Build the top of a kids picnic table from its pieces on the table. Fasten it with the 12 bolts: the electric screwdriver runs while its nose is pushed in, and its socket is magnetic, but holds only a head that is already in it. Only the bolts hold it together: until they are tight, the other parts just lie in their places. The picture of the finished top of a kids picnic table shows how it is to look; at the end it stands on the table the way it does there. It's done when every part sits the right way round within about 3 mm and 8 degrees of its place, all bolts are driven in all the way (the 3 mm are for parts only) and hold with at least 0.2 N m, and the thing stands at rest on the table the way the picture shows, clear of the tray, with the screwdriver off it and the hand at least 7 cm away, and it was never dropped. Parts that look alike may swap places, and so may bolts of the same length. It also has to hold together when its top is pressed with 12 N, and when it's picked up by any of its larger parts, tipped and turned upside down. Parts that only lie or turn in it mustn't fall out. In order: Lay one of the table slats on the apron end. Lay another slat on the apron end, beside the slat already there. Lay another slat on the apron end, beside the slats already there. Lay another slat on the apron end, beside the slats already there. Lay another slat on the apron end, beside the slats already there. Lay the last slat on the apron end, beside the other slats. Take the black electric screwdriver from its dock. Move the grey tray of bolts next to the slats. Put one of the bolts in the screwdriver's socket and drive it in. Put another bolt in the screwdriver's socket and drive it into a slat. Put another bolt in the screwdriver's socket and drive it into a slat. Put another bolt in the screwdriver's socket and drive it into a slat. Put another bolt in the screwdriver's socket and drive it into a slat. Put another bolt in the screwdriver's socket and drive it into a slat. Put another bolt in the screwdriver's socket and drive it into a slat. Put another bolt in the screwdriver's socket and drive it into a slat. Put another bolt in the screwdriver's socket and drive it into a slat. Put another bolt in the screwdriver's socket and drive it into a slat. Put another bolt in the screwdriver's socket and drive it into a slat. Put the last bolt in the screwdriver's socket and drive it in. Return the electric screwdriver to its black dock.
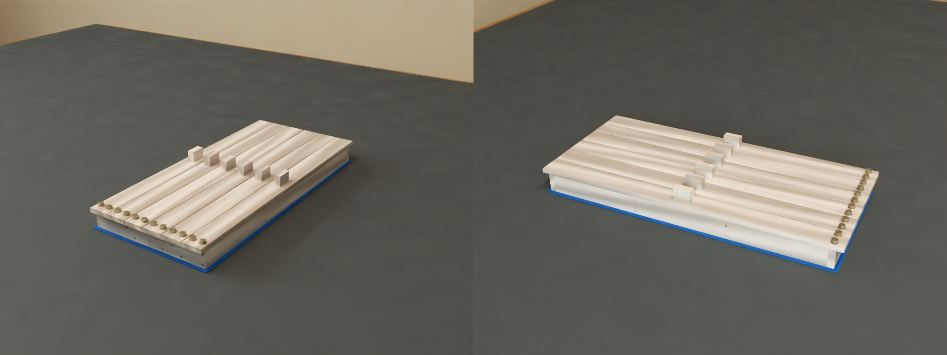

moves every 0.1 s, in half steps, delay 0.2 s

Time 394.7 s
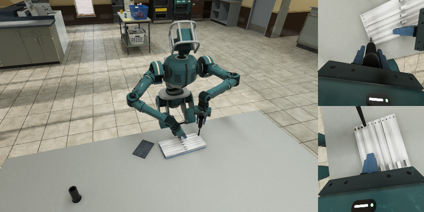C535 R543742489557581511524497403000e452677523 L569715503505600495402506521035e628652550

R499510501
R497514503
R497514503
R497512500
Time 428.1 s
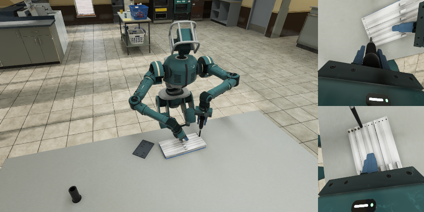C535 R545742483557581511523497403000e455683523 L570714500505600495402506521035e627652549

L500508500
L501514501
L501516501
L501514501
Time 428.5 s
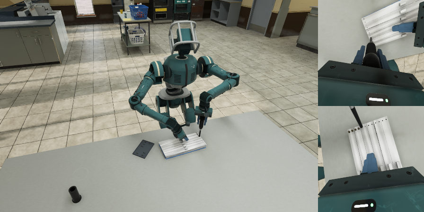C535 R545742483557581511523497403000e455683523 L570714500505600496402506521035e627652549

L501514501
hold
hold
R500502500
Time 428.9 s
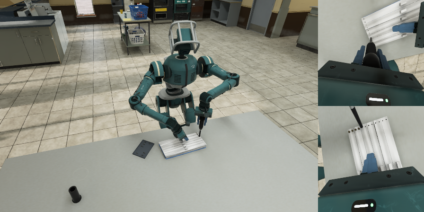C535 R545742483557581511523497403000e455683523 L570715500505600495402506521035e628653549

R500506500
R497512500e499496499 L501514501
R496514502
R496512502
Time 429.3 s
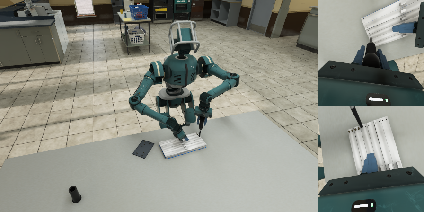C535 R545743483557581511523497403000e455683523 L570715500505600495402506521035e628653549

R499510501
R499508501 L501514501
R499510501
hold
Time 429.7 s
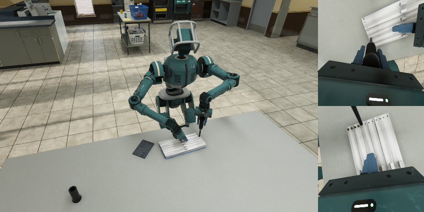C535 R544745484557581511523497403000e455683523 L570715500505600495402506521035e628653549

hold
hold
hold
L501514501
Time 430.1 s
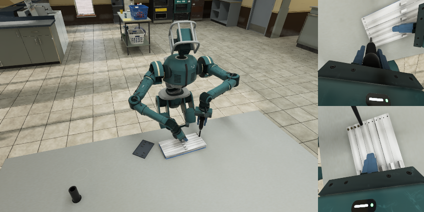C535 R544745484558581511523496403000e455683523 L570715500505600495402506521035e628653549

hold
hold
hold
L500514500
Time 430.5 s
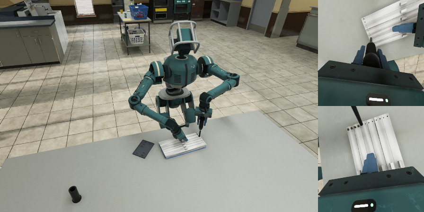C535 R544745484558581511523496403000e455683523 L570715500505600495402506521035e628653549

hold
hold
hold
hold
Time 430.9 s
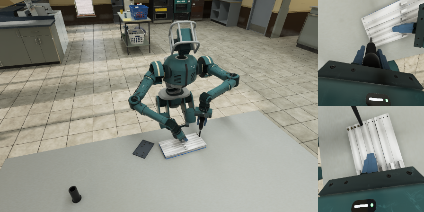C535 R544745484558581511523496403000e455683523 L570715500505600495402506521035e628653549

hold
hold
hold
hold
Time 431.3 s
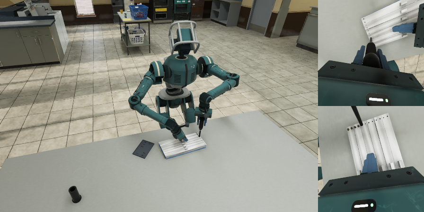C535 R544745484558581511523496403000e455683523 L570715500505600495402506521035e628653549

L501512501
hold
hold
hold
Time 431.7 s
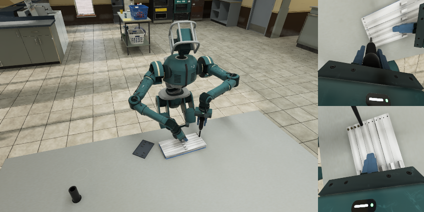C535 R544745484558581511523496403000e455683523 L570716500505600495402506521035e628653549

hold
hold
hold
hold
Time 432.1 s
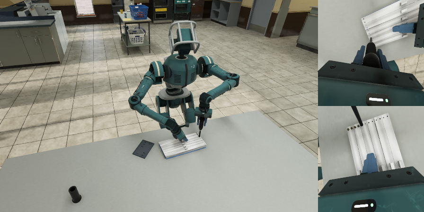C535 R544745484558581511523496403000e455683523 L570716500505600495402506521035e628653549

hold
hold
hold
hold
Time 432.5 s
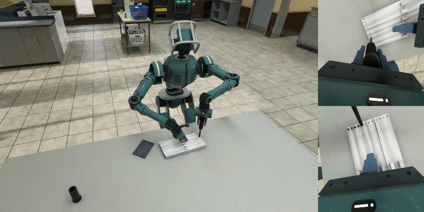C535 R544745484558581511523496403000e455683523 L570716500505600495402506520035e628653549

hold
hold
hold
hold
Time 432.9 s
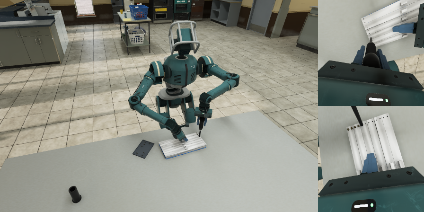C535 R544745484558581511523496403000e455683523 L570716500505600495402506520035e628653549

hold
hold
hold
hold
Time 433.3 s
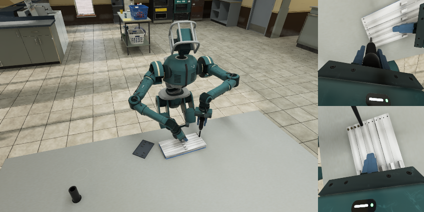C535 R544745484558581511523496403000e455683523 L570716500505600495402506520035e628653549

hold
L500508500
L500502500
L500496500
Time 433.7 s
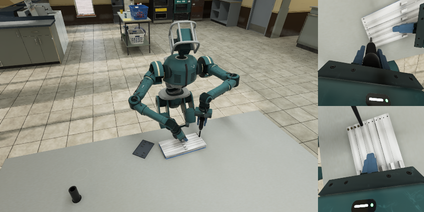C535 R544745484558581511523496403000e455683523 L570716500505600495402506520035e628653549

L500490500
R500508503 L500484500
R499504501 L500470500
R499496501 L501458499
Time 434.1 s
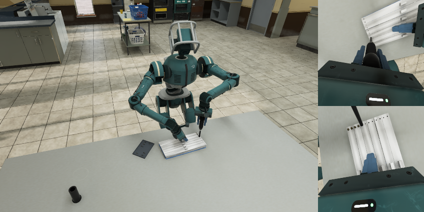C535 R544745484558581511523497403000e455683523 L570715500505600495402506521035e628653549

R497482503501502501500 L507452496
R497470500503506503514 L513446495e504468507
R489470495510516507509 L518438495
R476476491519530512500 L525434494
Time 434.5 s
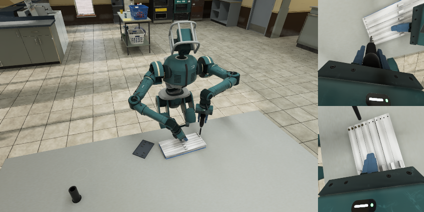C535 R544743484557581511523497403000e454683523 L571707500505600496402506521035e628649550

R463486487527548518500 L527436492
R451498484536564523500 L525442494
R444504480540572524500 L518456495
R440506479540578527500 L513470495
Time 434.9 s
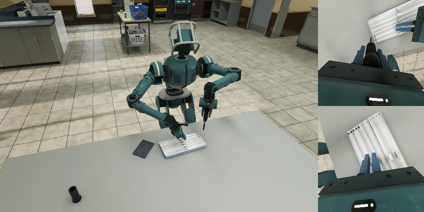C535 R538738483552585510501511401008e452679523 L576694499505600496402506521035e629643552

R440508479539580526500 L507486498
R441508480536582526500
R441508480535582525500e485478505
R443504479532584525500
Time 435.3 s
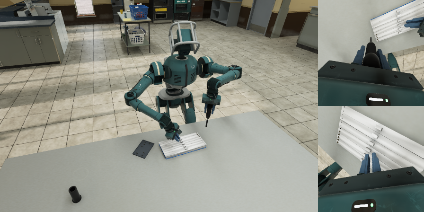C535 R523739483541591509446532422008e448675524 L579688498505600496402506521035e630640553

R440506479530584523500
R439506480528586523500
R439506480525586523500
R441504480523586522500
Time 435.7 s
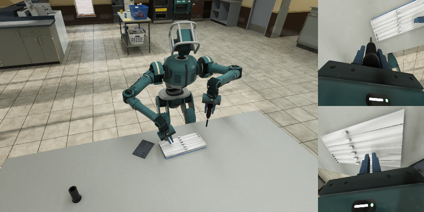C535 R511739483530595509408532477008e444671525 L579688498505600496402506521035e630640553

R444504480522588521500
R441506480519590521500
R441506480516590521500
R441506480515590519500
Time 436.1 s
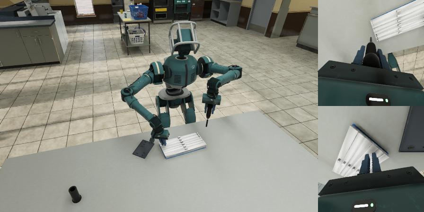C535 R501739482521597510410515542008e442669527 L579688498505600496402506521035e630640553

R441504478510590518500e494488503
R441506478509590517500
R441504478506590517500
R441506480506592517500
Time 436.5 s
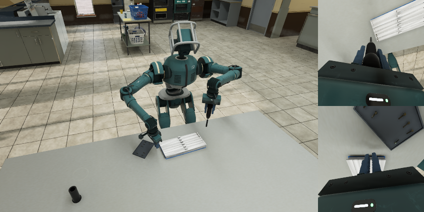C535 R493739478513599509455498589008e440668528 L579688498505600496402506521035e630639553

R446504482502586516500
R450504486502576513500
R461502488499558510500
R474502492499538507500
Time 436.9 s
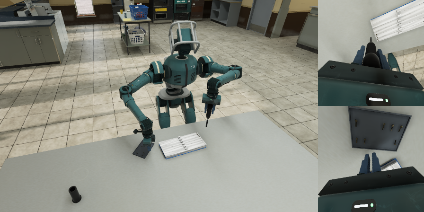C535 R485740472506600506519493598008e439667529 L579688498505600496402506521035e630639553

R487500496500520503500
hold
R500500500500502500500
hold
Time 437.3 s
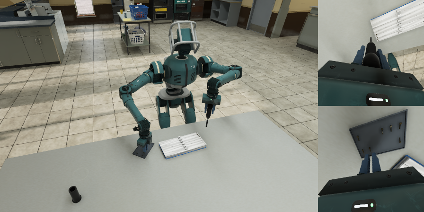C535 R480741468503600504548495587008e439667529 L579688498505600496402506521035e630639553

hold
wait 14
R500502500
R500508500
R500516500500498500500
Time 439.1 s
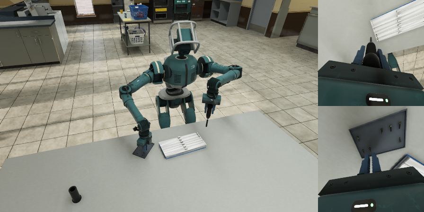C535 R480741468503600504549495587008e439667529 L579688498505600496402506521035e630639553

R500526500
R499530501
R499526501
R500518500
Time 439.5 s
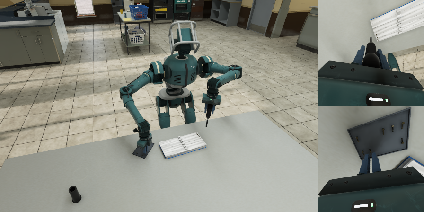C535 R480745468503600504548495587008e440668528 L579688498505600496402506521035e630639553

R500512500
R500508500
hold
hold
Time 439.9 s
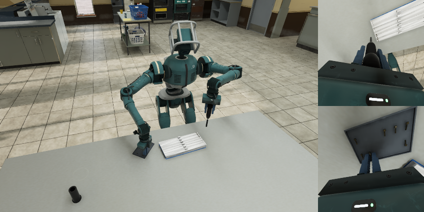C535 R480749468503600504548495587008e440670528 L579688498505600496402506521035e630639553

R500502500500500500492
hold
hold
hold
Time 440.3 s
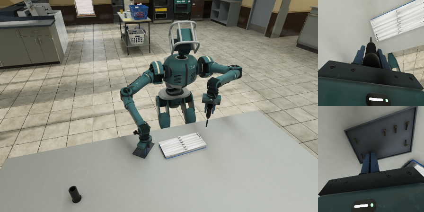C535 R480749468503600504548495587002e440670528 L579688498505600496402506521035e630639553

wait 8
R500498500
R499492499
R499482499
R501474501500496500500
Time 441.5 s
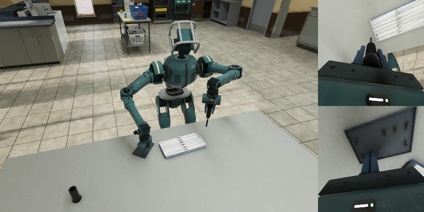C535 R480749468503600504548495587002e440670528 L579688498505600496402506521035e630639553

R510472504501486496500
R521472507501474490500e494484503
R539478512501454482500
R554484516499436475500
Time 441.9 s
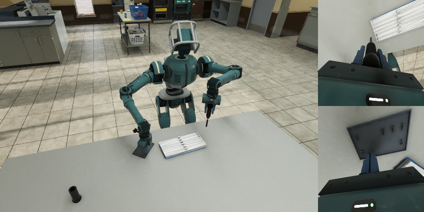C535 R481743469504600505542494591002e439668529 L579688498505600496402506521035e630639553

R564490520498422470500
R568490521493416466500
R571492524488414464500
R571492524483416462500
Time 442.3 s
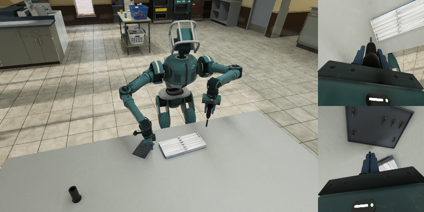C535 R491739475519598510493491599002e439668529 L579688498505600496402506521035e630639553

R573490522478418460500
R571488521473418458500
R570488522468420458500
R571488524463424457500
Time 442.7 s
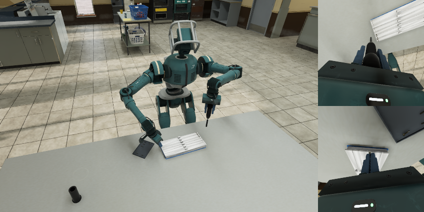C535 R501738481539591515437514577002e439671529 L579688498505600496402506521035e630639553

R571488524459428456500
R571486524458430454500
R570486522453432453500
R567486522449436452500
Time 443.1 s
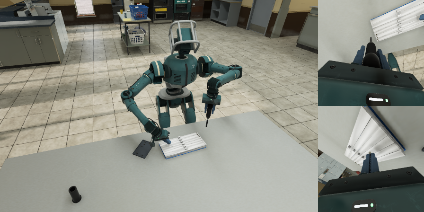C535 R513738485556581518418551526002e441677530 L579688498505600496402506521035e630639553

R567486522445442451500
R569486524441446449500e514536502
R569486524438450449500
R566484521435454449500
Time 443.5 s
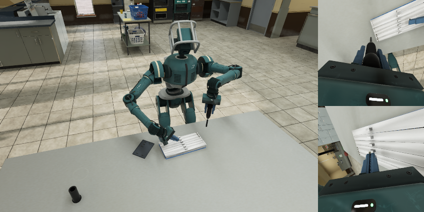C535 R527738486573565521443575468002e444684530 L579688498505600496402506521035e630639553

R566484521432458447500
R567486519431462445500 L497498500
R567486519429468447500 L493500499
R564484520429474450500 L487500499
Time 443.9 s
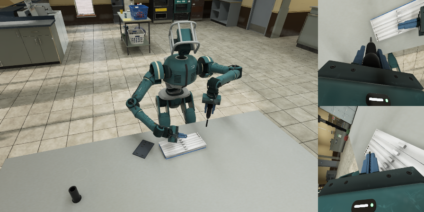C535 R543737487587544521489561422002e449693531 L579688498505600496402506521035e630639553

R563486521437480454500 L477502498
R563490521448486462500 L469502498
R557494518464492474500 L466502498
R547496514480496486500 L469502498
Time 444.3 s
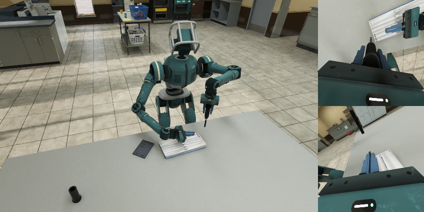C535 R559732488595521522519516403002e458704534 L575688497505600496402506521035e628639552

R533498509491498495500 L477502498
R520500508 L487502499
R510498504 L494500500
L497498500
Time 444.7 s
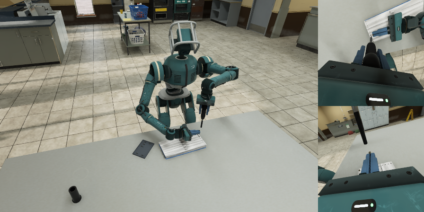C535 R569731490596515523523501403002e466709535 L569689497505600496402506521035e623640550

hold
hold
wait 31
L500504497
L498510496
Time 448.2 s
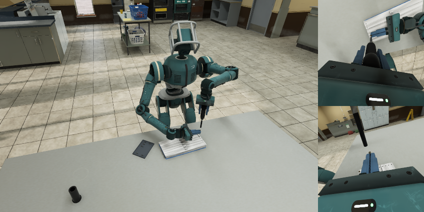C535 R570731490596515523523502403002e466709534 L569689497505600496402506521035e623640550

L498514493
L498516493
L500516494
L499514499
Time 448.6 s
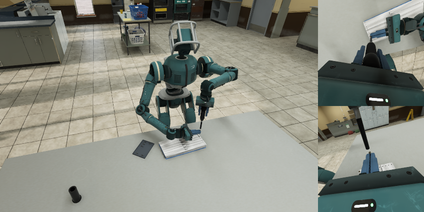C535 R570731490596515523523502403002e466709534 L568692496505600496402506521035e622641549

L499512501
L499512501
L500514503
R500494500500500497500 L500516503
